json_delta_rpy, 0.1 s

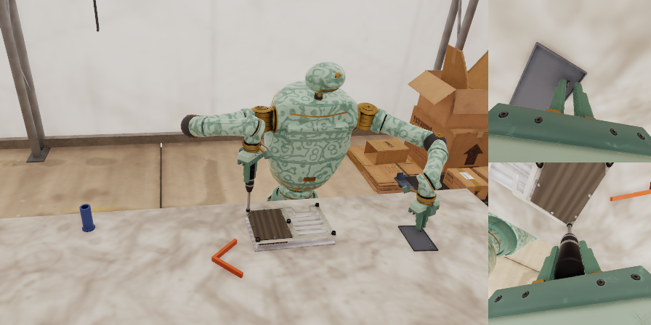R 394 -337 202, 0 0 -100, 72 -70 0, 34. L 553 336 32, 1 12 -99, -25 96 11, 14. Base. Camera 1696 -625 1013, -86 17 -49, 17 98 4

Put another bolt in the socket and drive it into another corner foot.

{"right": {"grip": 0.00}}
